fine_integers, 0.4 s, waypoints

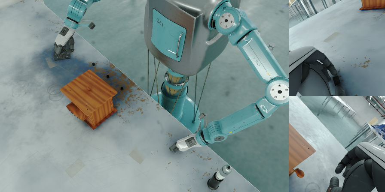R 515 -269 241, 18 4 -98, 97 18 18, 3, tips 18 34 107, 18 60 108, 6 44 74. L 354 332 -2, -5 -32 -94, -97 25 -3, 16, tips 15 -25 106, 17 -68 108, 6 -44 74. Base. Camera 802 579 1042, -40 -44 -80, -74 67 1
51460,-26907,24054,19251,23225,2179,291,1780,3401,10664,1833,6034,10792,606,4350,7438,35431,33201,-239,17564,-22813,3318,1592,1505,-2466,10627,1746,-6766,10802,643,-4350,7372,0,0,0

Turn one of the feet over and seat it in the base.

51481,-26899,24041,19252,23224,2167,255,1753,3430,10661,1814,6000,10767,603,4352,7450,35487,33464,-328,18196,-23759,2200,1544,1725,-2530,10707,1746,-6782,10809,645,-4355,7329,2,-3,-1
